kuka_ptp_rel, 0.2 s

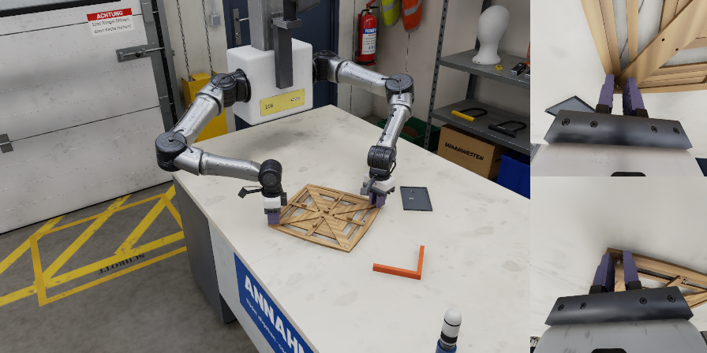R joints 71 56 -90 110 -106 79 -3, 468 -281 27, 0 0 -100, -86 51 0, 17. L joints 87 16 -111 76 93 -68 -20, 588 66 26, 0 0 -100, -98 -18 0, 17. Torso joints 249. Base. Camera 1524 -851 896, -77 40 -51, 49 87 -6

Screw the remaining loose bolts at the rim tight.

R: PTP_REL {A1 1.09, A2 0.09, A3 -1.00, A4 0.04, A5 0.65, A6 -0.31, A7 -24.68}
L: PTP_REL {A1 -0.06, A2 0.19, A3 0.66, A4 0.24, A5 -0.37, A6 -0.63, A7 24.66}
SET_torso({t1 -2.7})
